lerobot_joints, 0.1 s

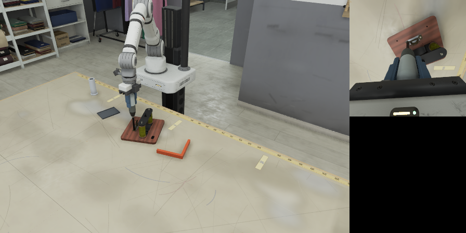R joints -28 36 87 0 58 -66, 586 283 181, 1 0 -100, -100 -8 -1, 34. Torso joints 455. Base. Camera 1359 1109 844, -67 -49 -55, -59 81 0
{"j1.pos": -28.3, "j2.pos": 35.6, "j3.pos": 86.5, "j4.pos": -0.1, "j5.pos": 57.8, "j6.pos": -66.0, "grip.pos": 31, "t1.pos": 455.0, "forward.pos": 0.0, "left.pos": 0.0, "turn_left.pos": 0.0}

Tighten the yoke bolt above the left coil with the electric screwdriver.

{"j1.pos": -28.4, "j2.pos": 36.0, "j3.pos": 86.5, "j4.pos": -0.5, "j5.pos": 57.7, "j6.pos": -65.6, "grip.pos": 0, "t1.pos": 454.7, "forward.pos": 0.0, "left.pos": 0.0, "turn_left.pos": 0.0}
